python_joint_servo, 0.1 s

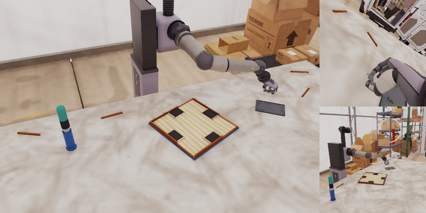R joints 110 96 58 89 -105 -44 40, 454 -513 24, 7 18 -98, 82 -58 -5, 0, tips 15 34 91, 16 45 91, 6 37 56, -9 35 50. Torso joints 662. Base. Camera -546 -1505 914, 27 74 -61, 94 -34 0
arm.servo_j([1.919, 1.673, 1.018, 1.557, -1.829, -0.763, 0.694])
arm.gripper.move(0.000)
arm.move_thumb(0.015, 0.034, 0.091)
arm.move_index(0.016, 0.045, 0.091)
arm.move_middle(0.006, 0.037, 0.056)
arm.move_ring(-0.009, 0.035, 0.050)
torso.move(0.662)
base.move(0.000, 0.000, 0.000)

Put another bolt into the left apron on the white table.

arm.servo_j([1.906, 1.560, 0.992, 1.608, -1.893, -0.735, 0.796])
arm.move_thumb(0.015, 0.036, 0.089)
arm.move_index(0.017, 0.042, 0.090)
arm.move_middle(0.006, 0.037, 0.057)
arm.move_ring(-0.009, 0.035, 0.051)
